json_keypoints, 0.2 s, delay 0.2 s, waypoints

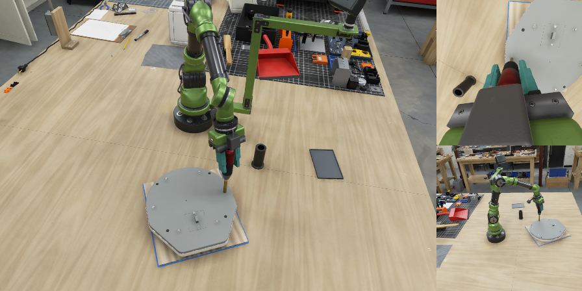R 386 201 184, 19 17 -97, 67 -74 0, 37. Camera 1027 251 896, -71 -10 -70, -18 98 5
{"arm": {"points": [362.6, 180.5, 299.7, 366.7, 222.3, 183.8, 405.0, 180.0, 183.9]}}

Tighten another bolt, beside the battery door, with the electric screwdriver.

{"arm": {"points": [363.0, 179.8, 295.9, 369.4, 218.7, 180.2, 401.4, 184.1, 179.9]}}
